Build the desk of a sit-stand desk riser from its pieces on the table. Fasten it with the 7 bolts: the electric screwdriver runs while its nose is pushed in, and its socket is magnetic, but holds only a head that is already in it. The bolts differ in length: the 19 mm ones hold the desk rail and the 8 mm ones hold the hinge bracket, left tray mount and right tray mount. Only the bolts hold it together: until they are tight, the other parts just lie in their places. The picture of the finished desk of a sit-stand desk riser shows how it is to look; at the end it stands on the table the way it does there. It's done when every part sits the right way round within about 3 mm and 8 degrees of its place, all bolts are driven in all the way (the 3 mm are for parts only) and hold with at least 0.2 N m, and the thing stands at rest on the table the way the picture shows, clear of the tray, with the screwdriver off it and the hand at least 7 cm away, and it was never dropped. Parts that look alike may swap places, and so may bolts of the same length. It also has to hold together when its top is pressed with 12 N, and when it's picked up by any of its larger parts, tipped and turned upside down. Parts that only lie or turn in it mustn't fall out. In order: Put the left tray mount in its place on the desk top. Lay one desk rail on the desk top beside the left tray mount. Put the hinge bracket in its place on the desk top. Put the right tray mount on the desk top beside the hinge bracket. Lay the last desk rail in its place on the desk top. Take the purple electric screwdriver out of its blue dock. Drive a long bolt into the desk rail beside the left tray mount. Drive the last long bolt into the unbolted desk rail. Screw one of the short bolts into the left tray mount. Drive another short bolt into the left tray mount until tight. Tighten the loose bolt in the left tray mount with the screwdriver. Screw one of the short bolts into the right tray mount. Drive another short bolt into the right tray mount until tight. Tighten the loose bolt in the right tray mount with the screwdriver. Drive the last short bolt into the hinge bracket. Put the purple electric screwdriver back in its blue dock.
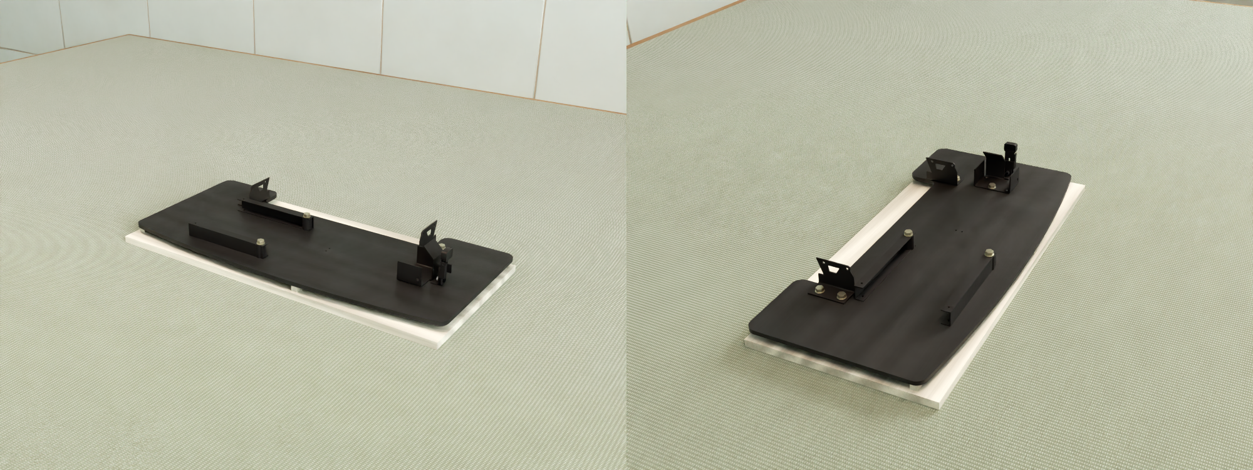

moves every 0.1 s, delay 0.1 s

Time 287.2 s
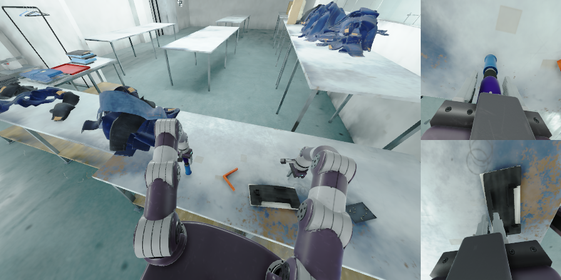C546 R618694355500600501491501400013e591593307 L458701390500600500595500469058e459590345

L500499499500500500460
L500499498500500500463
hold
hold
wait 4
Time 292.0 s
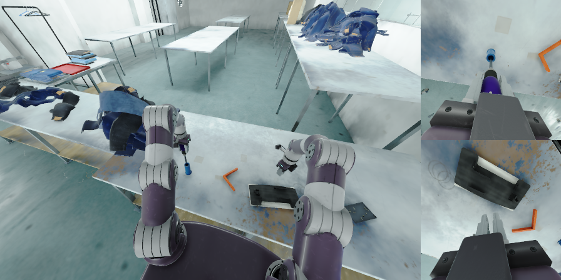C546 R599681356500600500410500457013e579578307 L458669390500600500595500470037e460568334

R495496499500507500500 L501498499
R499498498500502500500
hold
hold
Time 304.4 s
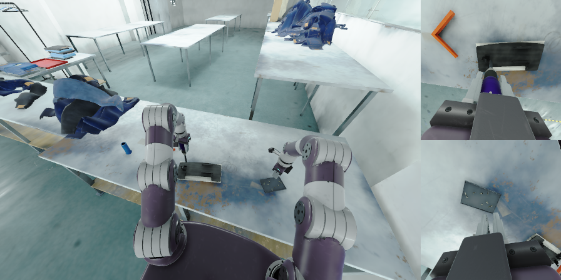C546 R593685353500600500429500429013e577578306 L458669389500600500595500470037e460568334

R498501497500494500500
hold
hold
R501500499
hold
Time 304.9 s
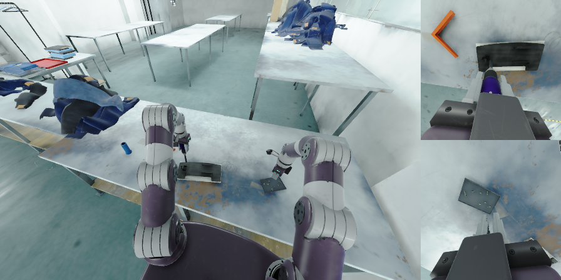C546 R593686353500600500433500426013e576578307 L458669389500600500595500470037e460568334

hold
hold
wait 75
R501500499501500501500
R505506502502501502500
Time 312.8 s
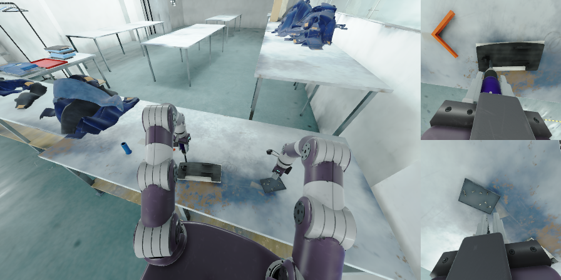C546 R593686353500600501433500426013e577578306 L458669389500600500595500470037e460568334

R511515507505503504500
R519525513508505507500
R526533516510506509500
R530537518512507510500
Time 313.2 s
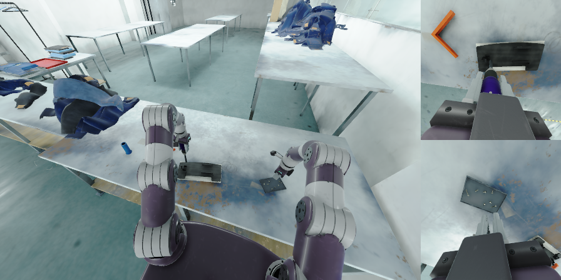C546 R600696358491599510428500430013e585589308 L458669390500600500595500470037e460568334

R531539518513507511500
R529538518512507511500
R524535516511506509500
R514528509507504505500
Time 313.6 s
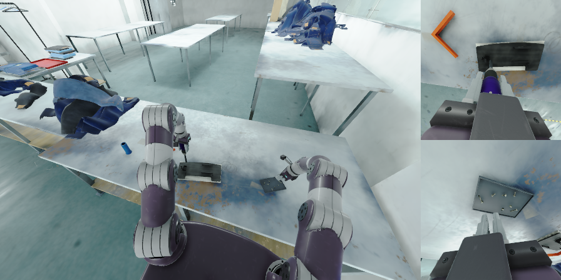C546 R611712366478594526422499437013e596611307 L458668389500600500595500470037e460568334

R506519503504502502500
R502509500
hold
hold
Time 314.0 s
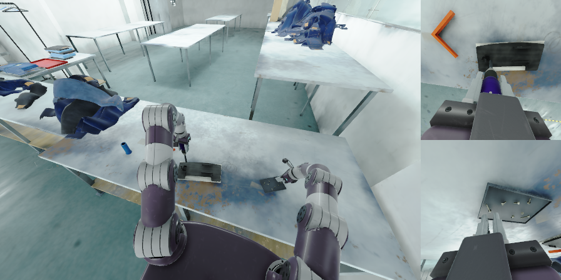C546 R613718367477593529421499439013e598618306 L458668389500600500595500470037e460568334

hold
hold
hold
R499499499
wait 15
R500501499500499500500
R499503499
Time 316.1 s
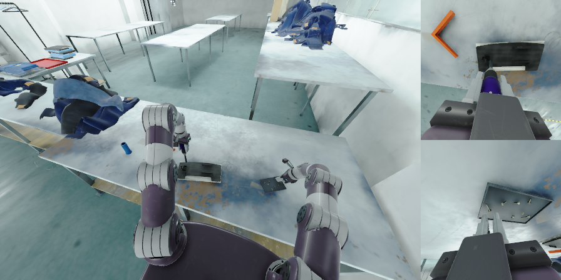C546 R613718367477593529421500439013e598618306 L458668389500600500595500470037e460568334

R499505499
R499505499
R500504499
R500501499
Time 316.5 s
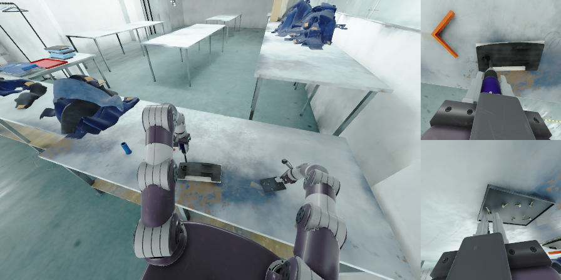C546 R613720367476593529421499438013e597621306 L458668389500600500595500470037e460568334

hold
R500499499500499500487
hold
hold
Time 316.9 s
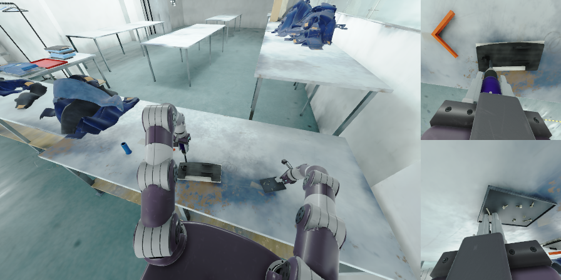C546 R613720367476593529422499437006e598621306 L458668389500600500595500470037e460568334

R499499498
hold
hold
hold
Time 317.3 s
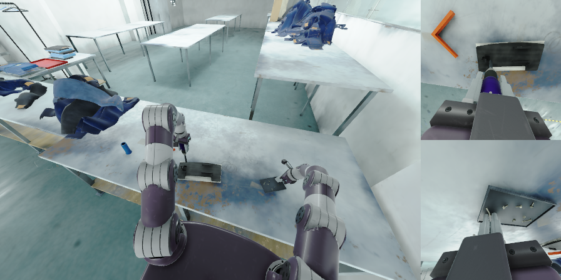C546 R613720367476593529422499437006e598621306 L458668389500600500595500470037e460568334

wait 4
R499498499501501500500
R497497499501503500500
R493496499500507500500
R488498499499511500500
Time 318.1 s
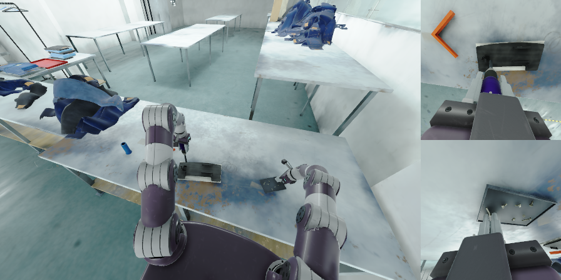C546 R611720367478593530419500441006e597618307 L458668389500600500595500470037e460568334

R487498499500513500500
R486499499500513500500
R488499499500511500500
R492500498500508500500
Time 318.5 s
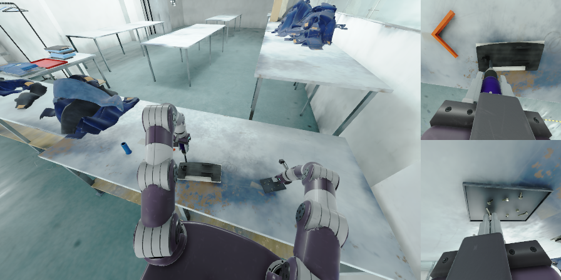C546 R606720367484593534410500457006e593613309 L458669389500600500595500470037e460568334

R495501498500505500514
R499500499500502500505
R500500498500500500500
hold
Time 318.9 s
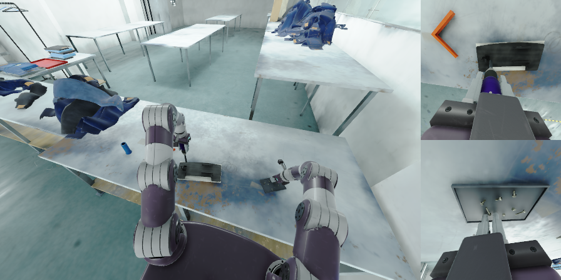C546 R605720367485593534408500461011e592612309 L458669389500600500595500470037e460568334

R500497498
R500494497498499499500
R501492496495497497500
R502495494492495495500
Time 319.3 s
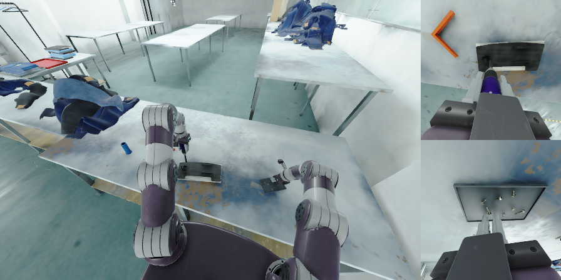C546 R605719366486594531409500459011e592610309 L458668389500600500595500470037e460568334

R504498492489493493500
R505500490487492492500
R505500490487492492500
R505501490487492493500
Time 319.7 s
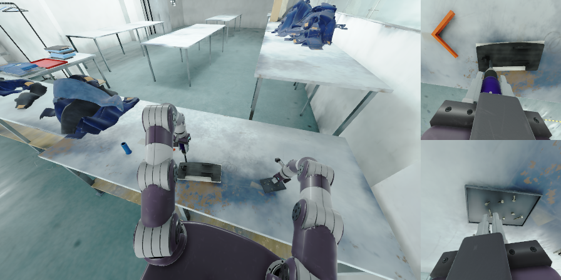C546 R607719363494599513414501449011e589612311 L458669389500600500595500470037e460568334

R504500492489493494500
R503500494492496496500
R502500495495497497500
hold
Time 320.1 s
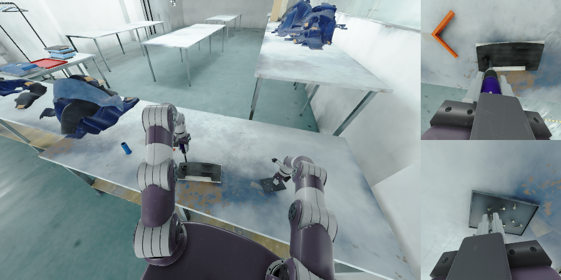C546 R609719360500600501418500443011e587615313 L458669389500600500595500470037e460568334

hold
hold
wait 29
R500500499500502500500
R500502499500504500500
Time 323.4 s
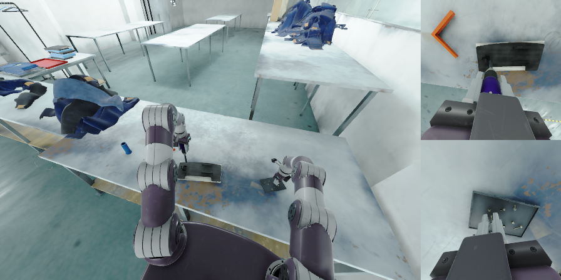C546 R609719360500600500417500443011e587616313 L458669389500600500595500470037e460568334

R500504499
R500506498500502500500
R500504499
hold
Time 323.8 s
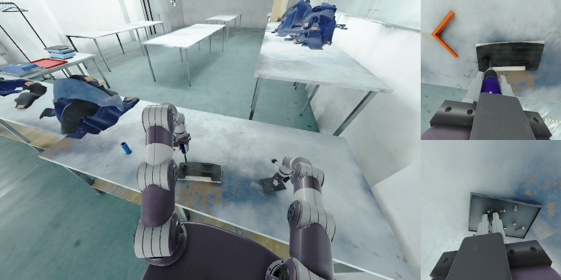C546 R609722360500600500416500446011e587618313 L458669389500600500595500470037e460568334

hold
R500499498500500500489
hold
hold
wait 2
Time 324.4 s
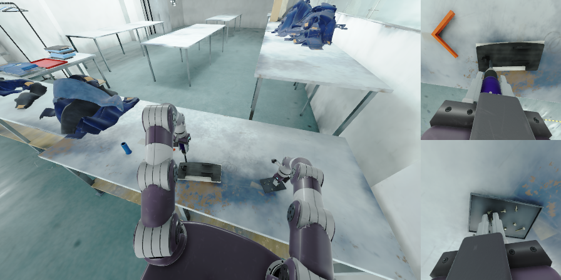C546 R609722360500600500416500446002e587618313 L458669389500600500595500470037e460568334

hold
hold
hold
hold
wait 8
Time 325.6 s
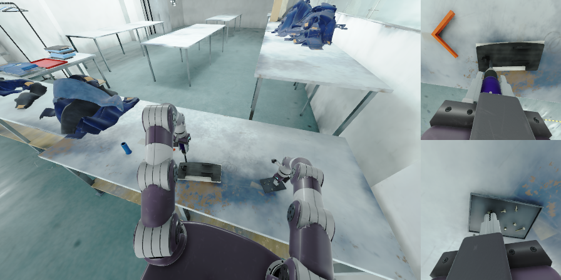C546 R609722360500600500416500446002e587618313 L458669389500600500595500470037e460568334

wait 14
R499494499501499501500 L505498496500502498500
R498487498 L513499492499506496500
R492484496501497503500 L524499485499511492500
R483485494501493506500 L536500479499516488500
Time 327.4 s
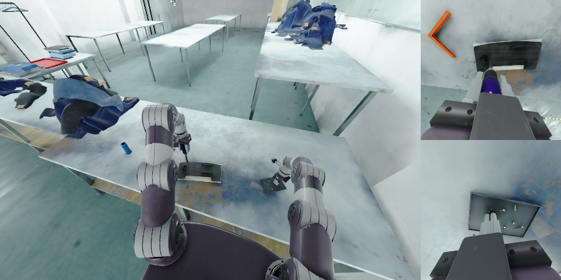C546 R608719360499600501416500445002e587613313 L461669387504600499593496464037e461567333

R474489492502490509500 L543500474499520486500
R469492491503488512500 L547500472500522484500
R467493490504487513500 L550501471501523482500
R467493490505486513500 L551501471503523481500
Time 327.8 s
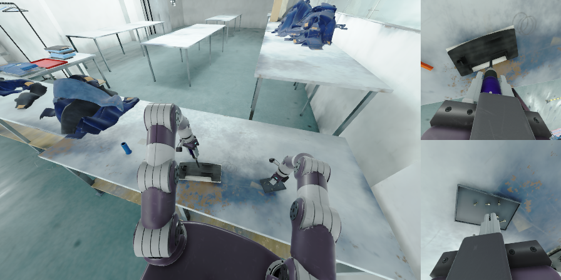C546 R597715357486599503426491433002e586605312 L480670377524597495576478439037e465565331

R467494490505487512500 L550500471504522481500
R467494490506487512500 L549499471505521481500
R467493490506487512500 L549499472506520481500
R467493491507487512500 L549500471508520481500
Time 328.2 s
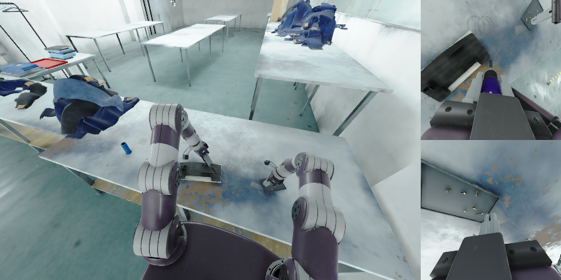C546 R583712354469595507442487419002e584601312 L501671366546588489545466418037e470565330

R467493491508488512500 L547500472509519481500
R467493491508488512500 L544499474509517482500
R466493490508488512500 L534501480506512486500
R466493490509488512500 L522505488504506492500
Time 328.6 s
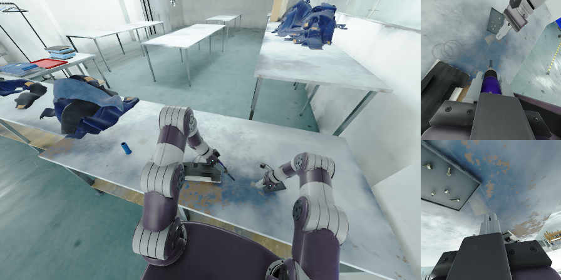C546 R571710351455589509458488410002e583600311 L519671356562577485517469407037e475567330

R467492491510489511500 L511505494
R470492492510490510500 L504501497
R474492493507492508500
R480491497504495505500
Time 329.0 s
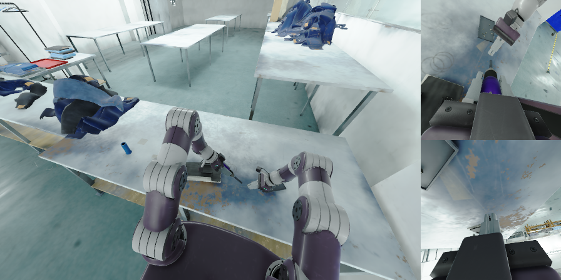C546 R556707347439578512475496403002e580599311 L525673353567573485510471405037e478569331

R488492498502498503500
R495495499
hold
hold
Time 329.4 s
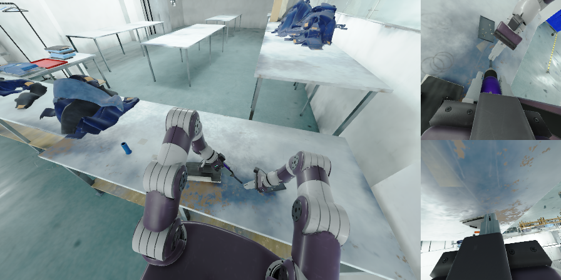C546 R552705347436576512478498402002e579598312 L525673353567573485510471405037e478569331

hold
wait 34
R497495500
R493491501
R492489501
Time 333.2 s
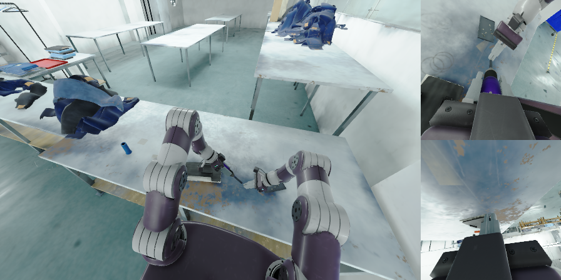C546 R551703347436576513478498402002e578596311 L525673353567573485510471405037e478569331

R493490501
R495492500
R497495500
R498496499
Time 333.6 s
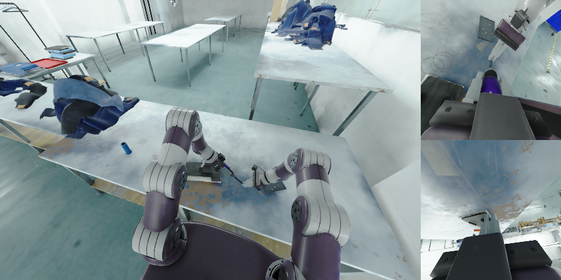C546 R549700348436576512478498402002e577594311 L525673353567573485510471405037e478570331

R498497499
R497497500
R497496500
R497495500 L501500498500500499500
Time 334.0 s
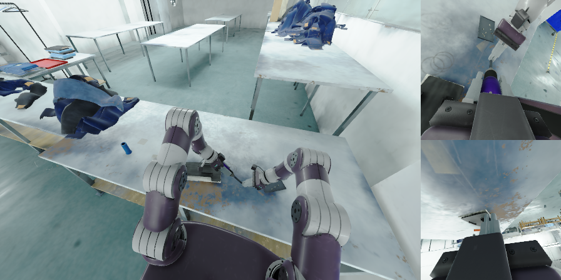C546 R548699348436576512478498402002e576593311 L525673353567573485510471405037e478569331

R496496500
hold
hold
R499497499
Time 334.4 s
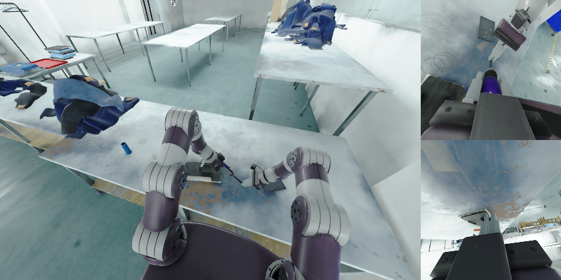C546 R547699348437576512478498402002e575593311 L525673353567573485510471405037e478569331

hold
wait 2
R499499500
R501500499
R501500499 L501500498
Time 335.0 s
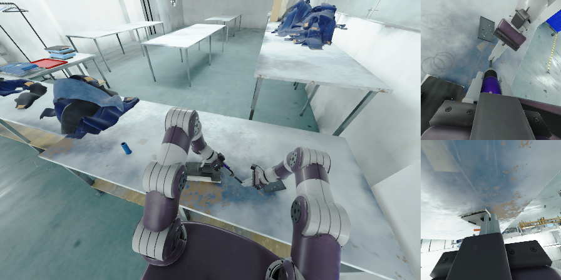C546 R548699348436576512478498402002e576593311 L525673353567573485510471405037e478569331

hold
hold
hold
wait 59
R499499499500500501514
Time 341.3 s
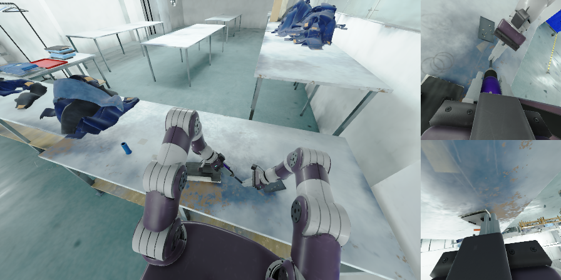C546 R548699348436576512478498402002e576593311 L525673353567572485510471405037e478570331

R499499499500500501507
hold
L500499499
R502499499501499499500 L497496499
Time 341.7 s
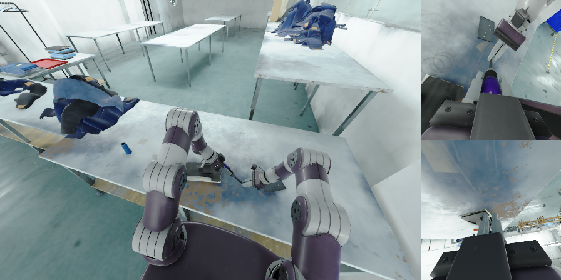C546 R548699348436575512478497402008e576593311 L525673353567572485509471405037e478570331

R507498498503497499500 L492490501
R506498500507492498500 L486488504501501502500
R496500504513485497500 L481490509503503506500
R485501508517479495500 L477495512505504509500
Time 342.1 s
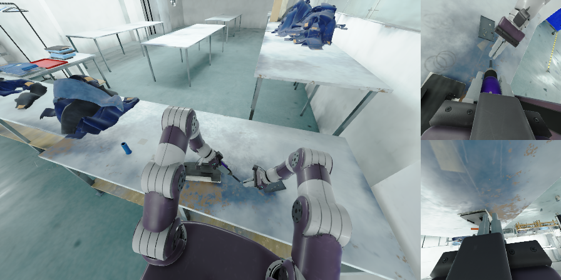C546 R549699349436576512491508401008e576593311 L520670355564575484508473404037e475567330

R479502510520475494500 L475499516507505512500
R477502511522472494500e483503509 L474501517508506514500
R477502511522472494500 L474501517508506515500e500495499
R478501512523472494503 L473501518508506515500
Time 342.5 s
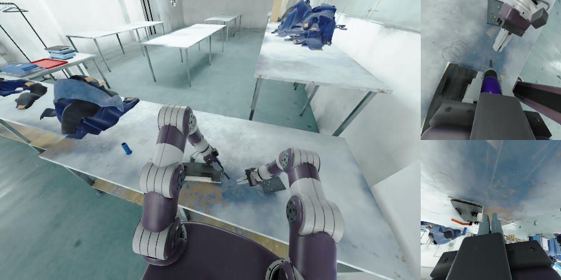C546 R540702354438578511531537412008e569596314 L509672362547587488504484401036e474565329

R478502511522472495503 L473503517507506515500
R478499512522472495497 L473500518507507515500
R477502511522471494500 L473501518507507515500
R477501511522471494500 L472500519506507515500
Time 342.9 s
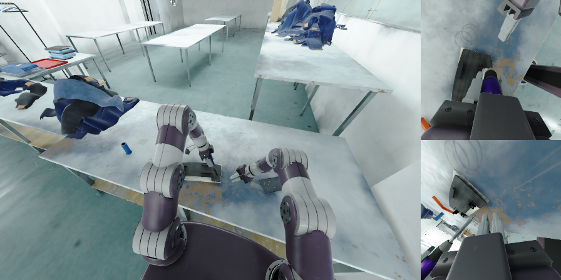C546 R530702359440579511565556448011e561598315 L498673370526596493497494400037e474564329

R477502511521471494504 L473499518506507515500
R478502511521471495490 L475499517505507515500
R478502511521471495500 L479501515504506513500
R477502511521471495506 L484505511503504510500
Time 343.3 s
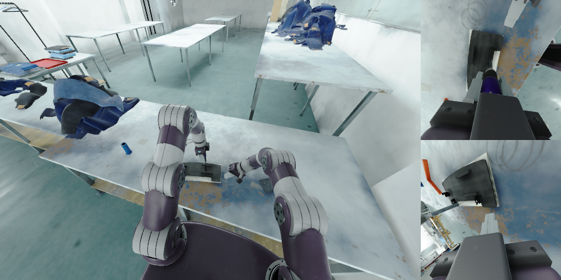C546 R520703364442581510581558499000e554601316 L487673377506600497488498401037e474566330

R477501511521471495500 L491509506503503506500
R478501511520471495500 L497509501
R477501511520471495500e484509504 L500504499
R477501511520471495500 Le501503502
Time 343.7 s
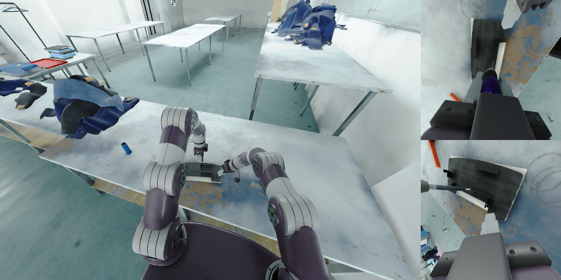C546 R510705370444583509574545550001e547606317 L484678379500600500485500401037e475569332

R477501511521470495500
R477502510520470495495
R478500512520470495500
R480503511519472495500
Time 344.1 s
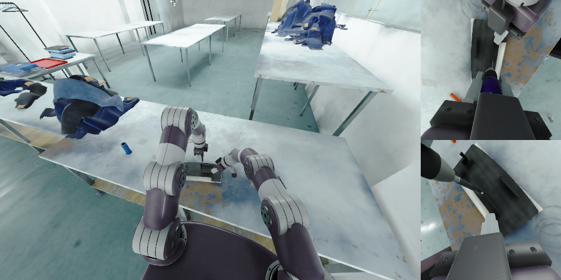C546 R501705375447584509545519587000e540611318 L484677379501600500485500401037e475568332

R482505510517475496500
R486508507512481497500
R493513503507489498500
R498512501503496499500
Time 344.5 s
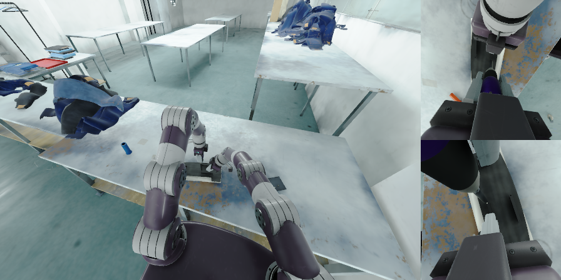C546 R495709378448585509518501598000e537620317 L484677379501600500485500401037e475568332

R500506499
hold
hold
hold
